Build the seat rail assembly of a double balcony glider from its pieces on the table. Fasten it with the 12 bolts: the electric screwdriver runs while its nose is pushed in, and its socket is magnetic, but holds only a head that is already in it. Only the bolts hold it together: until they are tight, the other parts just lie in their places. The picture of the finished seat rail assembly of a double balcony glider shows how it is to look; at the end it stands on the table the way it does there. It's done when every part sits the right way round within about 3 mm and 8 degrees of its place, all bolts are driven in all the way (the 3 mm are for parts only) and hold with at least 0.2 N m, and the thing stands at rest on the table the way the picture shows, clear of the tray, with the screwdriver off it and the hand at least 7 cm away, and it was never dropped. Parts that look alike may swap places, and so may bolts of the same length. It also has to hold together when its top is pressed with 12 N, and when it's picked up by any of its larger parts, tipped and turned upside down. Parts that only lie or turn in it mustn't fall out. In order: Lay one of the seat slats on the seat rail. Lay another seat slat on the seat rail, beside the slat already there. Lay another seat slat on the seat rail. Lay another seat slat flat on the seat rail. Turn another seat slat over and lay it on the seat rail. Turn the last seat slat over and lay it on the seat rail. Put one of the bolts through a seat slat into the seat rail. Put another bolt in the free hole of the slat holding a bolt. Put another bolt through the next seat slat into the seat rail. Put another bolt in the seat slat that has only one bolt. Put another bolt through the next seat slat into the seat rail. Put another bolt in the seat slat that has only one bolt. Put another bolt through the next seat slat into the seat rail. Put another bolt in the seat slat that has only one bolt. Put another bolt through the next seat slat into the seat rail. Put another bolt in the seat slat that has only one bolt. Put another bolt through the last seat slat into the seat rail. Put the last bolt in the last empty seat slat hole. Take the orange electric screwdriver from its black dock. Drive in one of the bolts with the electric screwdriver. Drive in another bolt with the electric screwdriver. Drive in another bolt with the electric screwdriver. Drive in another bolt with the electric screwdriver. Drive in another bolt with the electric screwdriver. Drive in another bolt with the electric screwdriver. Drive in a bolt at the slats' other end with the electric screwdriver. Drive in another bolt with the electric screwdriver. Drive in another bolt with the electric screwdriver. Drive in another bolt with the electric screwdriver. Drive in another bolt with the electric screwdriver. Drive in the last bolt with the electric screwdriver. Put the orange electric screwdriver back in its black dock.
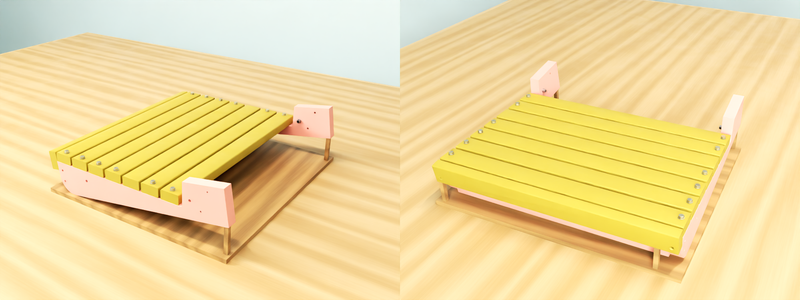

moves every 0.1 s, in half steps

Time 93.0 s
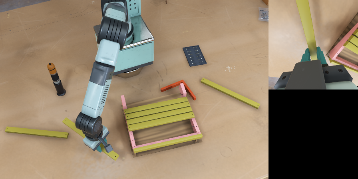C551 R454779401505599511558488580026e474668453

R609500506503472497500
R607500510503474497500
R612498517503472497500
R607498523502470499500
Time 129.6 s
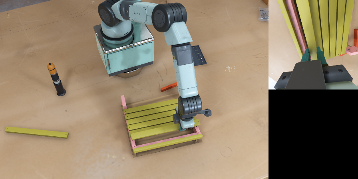C551 R537780425495598520479480596026e523670473

hold
R500500500500500500500
hold
hold
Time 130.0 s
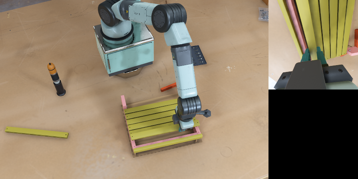C551 R537780425496598519479480596026e523670473

hold
R500498500
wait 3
R500500500
R500512500
R500524500
R500526500
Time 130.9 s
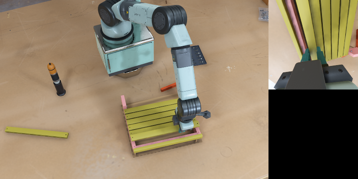C551 R537783425496598519479480596026e523671472

R502520499
R502510499
hold
R498500501
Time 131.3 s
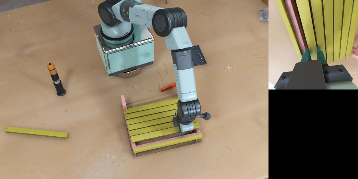C551 R537786425496598519479480596026e523673472

hold
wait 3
R500502500
R499504498
R499504498
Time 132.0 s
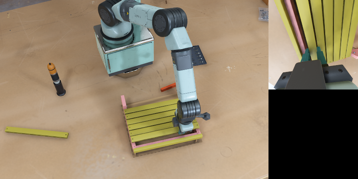C551 R537786425496598519479480596026e523674472

R500502500500500500514
R501502502500500500506
R500500500
hold
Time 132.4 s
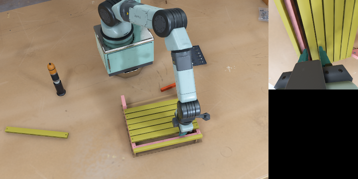C551 R537786425496598519479480596040e523674471

hold
hold
hold
hold
hold
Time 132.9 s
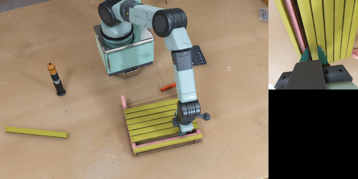C551 R537786425496598519479480596032e523674471

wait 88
R500498500
R498486501
R498474501
R496468498
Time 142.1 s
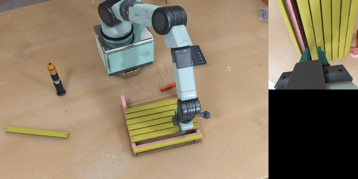C551 R537783425496598519479480596032e523672472

R489472493500500500504
R472482484499502498500
R453490477499504498500
R432494468497506497500
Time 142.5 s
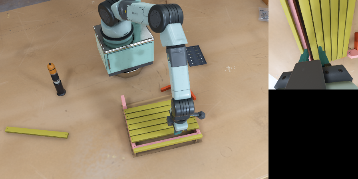C551 R529779421497598519481481596036e519668471

R419494461496506498500
R407494463496508498500
R406498468496508498500
R403500471496508498505
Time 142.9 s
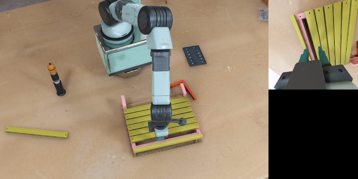C551 R510778413500599515486485598036e509666466

R402500475496506498500
R403500479496506498500
R398500483496508498497
R399500487496508498500
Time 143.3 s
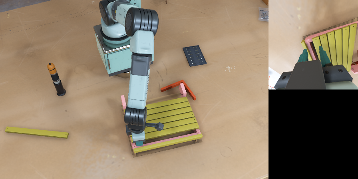C551 R488778409502599512491488599041e498664460

R403500492494508499500
R405502498496508501500
R403502502496506501500
R400502505496506501500
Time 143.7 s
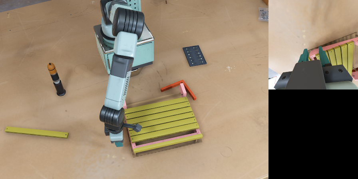C551 R467779408503600509496491600038e486663458

R401502506494508499500
R403504508496508501500
R402504510496508501500
R400504517496508501500
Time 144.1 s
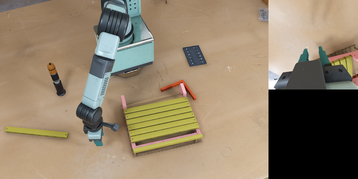C551 R446780410503600505502495600038e473662456

R400506523496506501500
R401510527497506503500
R403514530497508503500
R408516537497508503500
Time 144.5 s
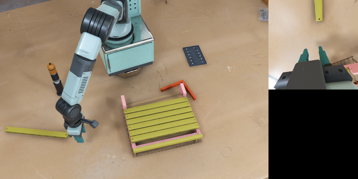C551 R426782416502600503507497600038e460662456

R411518540497508503500
R418518539497506503500
R430520537497506503500
R446522532
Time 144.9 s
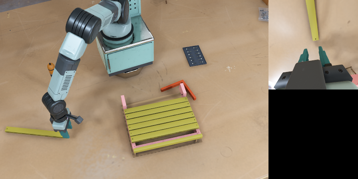C551 R409786424500600500512499599038e447663458

R460526527498504501500
R476522518
R483516511
R493508504
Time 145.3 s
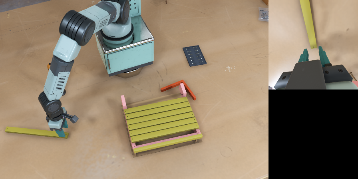C551 R404790428500600500513500599038e442665458

hold
R500500500
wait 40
R500504500
R501518502
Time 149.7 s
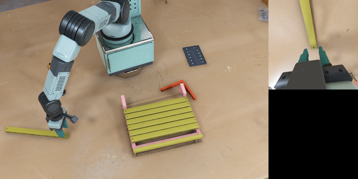C551 R404790428500600500513500599038e441666458

R503532500
R503542500500502500500
R500540500
R500532500
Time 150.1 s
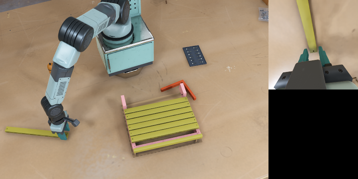C551 R404798428500600500514500599038e439671456

R500520500
R500510500
R500502500500500500492
hold
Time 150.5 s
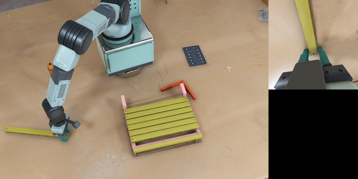C551 R404801428500600500514500599038e439674455

R500500500500500500492
R500500500500500500492
hold
hold
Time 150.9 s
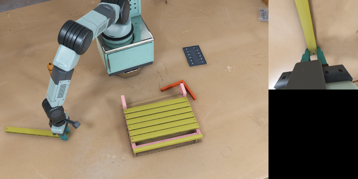C551 R404801428500600500514500599026e439674455

R500500500500500500492
hold
R500500500500500500492
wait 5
R500498500
R503486500499500496500
R506470501498500488500
R513446500498500481500
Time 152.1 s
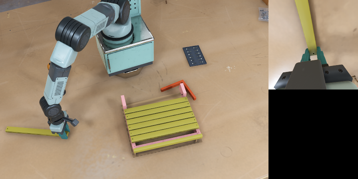C551 R405797428506600499514500599026e437671457

R523428497498500476500
R532414492496500473500
R542408488495500468500
R553402485496502467500
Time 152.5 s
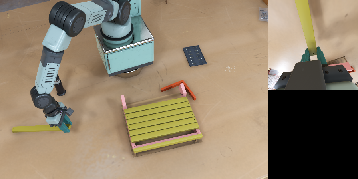C551 R413778426528596496514500599026e433660464

R560406482495502468500
R570412478496502470500
R576414479496504470500
R579422476495506468500
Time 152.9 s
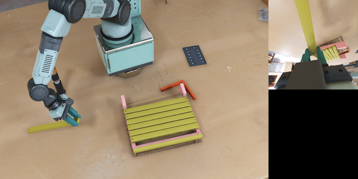C551 R428759422549587492517500599026e434651471

R579430476495508468500
R582432471493510467500
R586432466492512468500
R589432466490512466500
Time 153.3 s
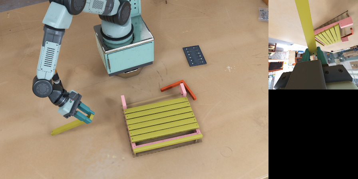C551 R447745415568572483525500597026e435646475

R589432466489512465500
R584434470487516459500
R579436474484518456500
R559444487483518454500
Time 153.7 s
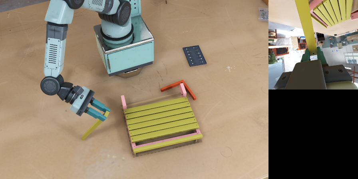C551 R464731410583546468535500594026e434643478

R541450500483516454500
R516462513482516456500
R493474524480512460500
R467490532482508463500
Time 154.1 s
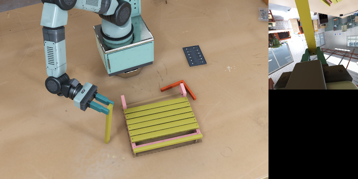C551 R466724413589513455545500589026e426646480

R444502539484506464500
R423512545482504466500
R413518548482502468500
R409520549484500471500
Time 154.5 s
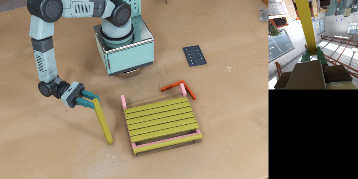C551 R449727422587486453547500588026e410659482

R412520547488500476500
R415524544
R413530543500500500500
R413538543509500514500
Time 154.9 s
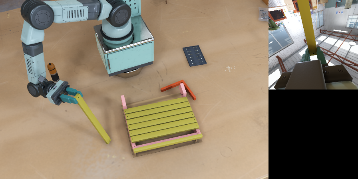C551 R431732432586477454547500588026e399670487

R412544544513498525500
R416554543519500539500
R419562543525500549500
R425566541531500557500
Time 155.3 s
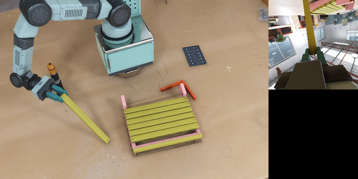C551 R413743441588509453547500588026e396669491

R432564537534500563500
R441560533534500563500
R449560529534500563500
R453564525534500563500
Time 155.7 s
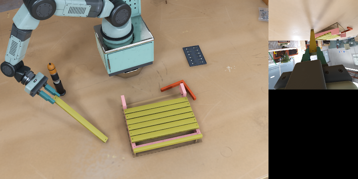C551 R401757448573557461547500588026e403660490

R458568522535500562500
R460574520536500563500
R463574518534500563492
R466582515532500561500
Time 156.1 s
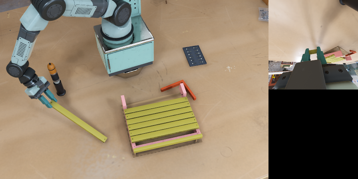C551 R392772452539590479547500588026e414655482

R469594515534498563500
R475594513528500552500
R482590512523500541500
R489578509516500529500
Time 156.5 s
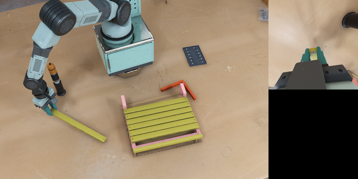C551 R386791455506600497547500588026e423662469

R495562504508500516500
R500546503505500509500
R503530500504500505500
R503516500
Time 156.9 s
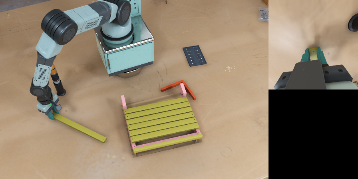C551 R386799455501600500547500588026e424669464

hold
hold
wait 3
R500504500
R500510500500500500515
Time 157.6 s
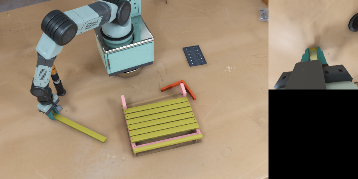C551 R386800455501600500548500588026e424669464

R500510500500500500512
hold
R500498500500500500500
hold
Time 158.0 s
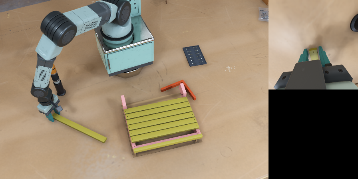C551 R386801455501600500548500588038e423670464

hold
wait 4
R500498500500500500503
R500486500
R499470498
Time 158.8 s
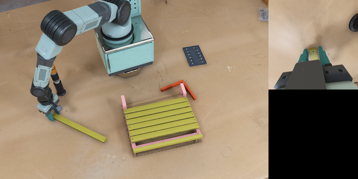C551 R386800456501600500548500588041e423669464

R502462496500500500495
R511462491
R528468480
R543476467
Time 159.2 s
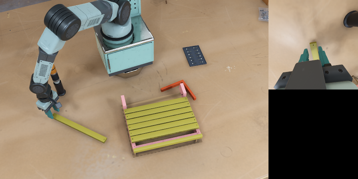C551 R389792453501600499548500588036e429663464

R560484453
R575488446
R586490444
R586492450501500502500
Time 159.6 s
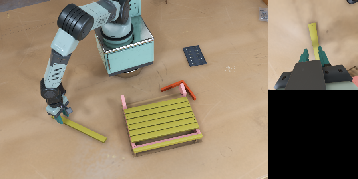C551 R404789443501600500548500588036e443661460

R588496453
R589502458
R585504461
R573504469
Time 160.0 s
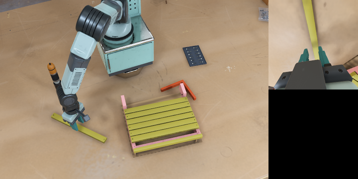C551 R423789433500600500548500588036e458661457

R558506476
R547508482
R534508490
R522508495
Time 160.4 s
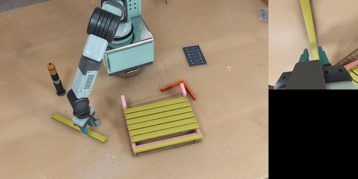C551 R433790430500600500548500588036e466662456

R509504498500498500500
hold
R500500500
hold
hold
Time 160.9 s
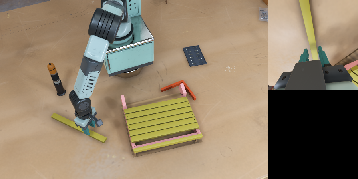C551 R434791429500600500547500588036e466662456

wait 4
R500504500
R497514503500502500500
R494526502
R494532502
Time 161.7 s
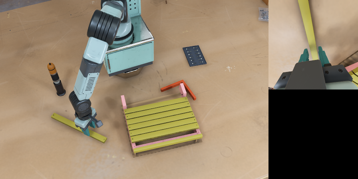C551 R434794430500600500548500588036e465664455

R496532501
R498526501
R498516501
R500506500
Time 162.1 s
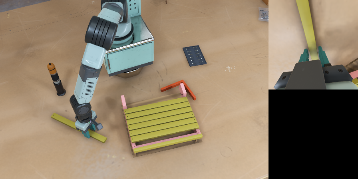C551 R433799430500600500548500588036e462668453

R500502500500502500464
hold
hold
hold
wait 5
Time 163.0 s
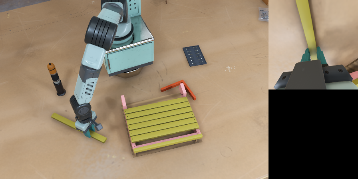C551 R433799430500600500548500588026e462668453

hold
hold
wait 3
R500496500
R500484500
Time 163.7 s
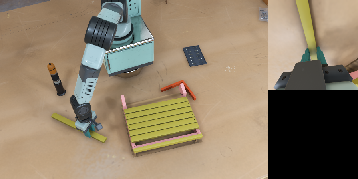C551 R433799430500600500548500588026e462668453

R500468500
R506448495501498502500
R518436488501494502500
R538436477500490500500
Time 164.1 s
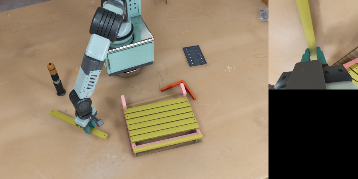C551 R436788428500600500546500589026e468661456

R556442467500488500500
R571454460500484500500
R581464457500482500500
R589470460500480500500
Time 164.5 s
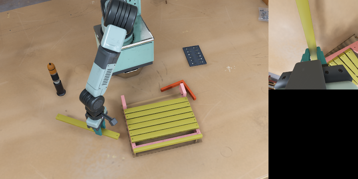C551 R452778420500600500535500594026e480656460

R596474462499480498500
R594480469499480498500
R598486474500480500500
R597488480500480500500
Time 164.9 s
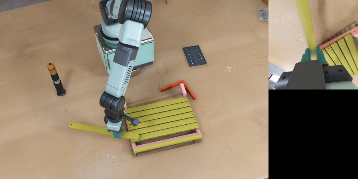C551 R472774414501600500521500598026e492655464

R598490484499482498500
R598492490499482498500
R599494494500480500500
R600496498502480499500
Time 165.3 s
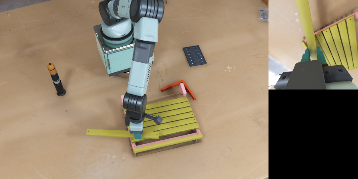C551 R493773412502600500507500600026e502656468

R599500504502482499500
R602504504499482498500
R603506506499482498500
R603508509500482500500
